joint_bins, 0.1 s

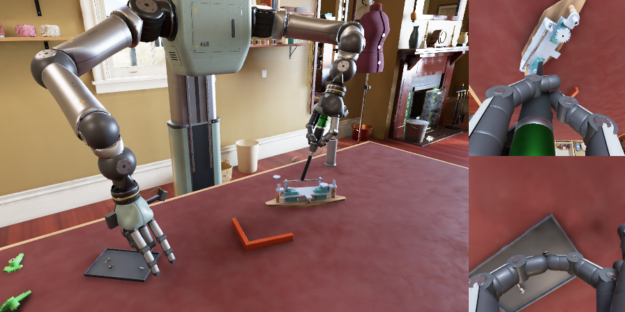R joints 44 61 -65 78 -66 -12 81, 489 -437 791, 4 9 -100, 95 30 7, 0, tips 0 -8 128, 23 83 143, 0 5 130, -23 84 142. L joints 76 53 -87 110 -63 0 -36, 493 147 960, 5 -41 -91, 100 1 5, 22, tips 0 10 145, 23 5 140, 0 -30 149, -23 2 142. Torso joints 819. Base. Camera 1122 -569 1256, -79 50 -35, 54 84 -2

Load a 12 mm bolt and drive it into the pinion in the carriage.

128 129 129 129 127 130 131 0 128 128 128 128 128 128 128 128 128 128 127 129 126 126 129 128 131 128 129 15 128 128 128 128 128 128 128 128 128 128 128 128 128 128 128 128
